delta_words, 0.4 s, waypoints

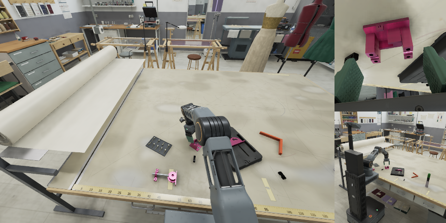R 178 669 550, 30 91 -28, 68 1 73, 84. Base. Camera 1502, 0 64 77, 100 0 0

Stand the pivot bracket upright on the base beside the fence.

R right 8 down 3 near 9 tipaway 8 tipleft 8 B500500500
